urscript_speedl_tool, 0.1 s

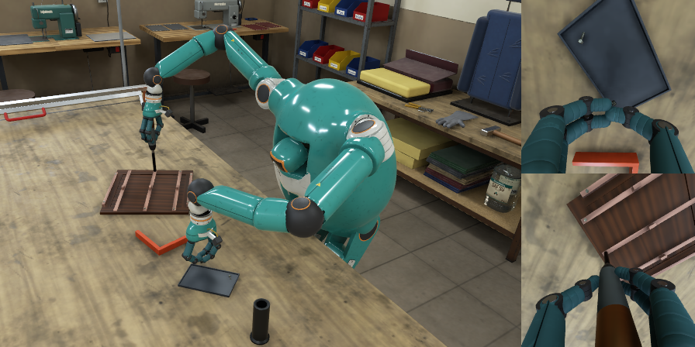R -378 739 1652, -7 100 -7, -39 -9 -92, 19, tips 0 -18 143, 12 17 145, -12 19 145. L -131 859 1081, -2 100 5, -76 2 -65, 0, tips 0 5 129, 12 -4 130, -12 -4 130. Base. Camera 890, 2 47 88, 100 -5 0

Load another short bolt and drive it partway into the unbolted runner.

speedl(in_tool([-0.064, -0.049, 0.005, -0.41, 0.54, 0.07]), a=5) # right
rq_move(246) # right
set_thumb([0.000, 0.000, 0.000]) # right
set_index([0.000, 0.000, 0.000]) # right
set_middle([0.000, 0.000, 0.000]) # right
speedl(in_tool([-0.065, -0.025, -0.025, -0.74, 0.30, 1.86]), a=5) # left
rq_move(254) # left
set_thumb([0.000, 0.000, 0.000]) # left
set_index([0.000, 0.000, 0.000]) # left
set_middle([0.000, 0.000, 0.000]) # left
set_base([0.000, 0.000, 0.00])
